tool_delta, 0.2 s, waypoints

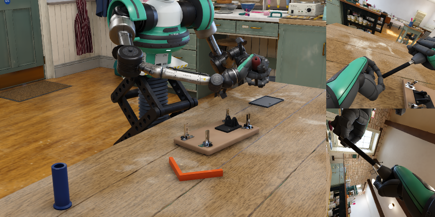R 402 373 1589, 96 12 -24, 26 -66 70, 0, tips 35 63 103, 20 37 70, 5 35 70, -9 31 65, -21 29 64. L 370 468 1716, -22 60 -77, -96 -1 27, 0, tips 18 -41 106, 19 -54 107, 7 -45 65, -10 -42 58, -22 -41 53. Base. Camera 594, 0 31 95, 100 1 0

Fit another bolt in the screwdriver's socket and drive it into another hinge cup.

R500501500500500500500t499502499i501507485m499507487r499511488l499510486 L495500499500500500501t501498499i500502499m500501502r500501502l501501502 B500500500
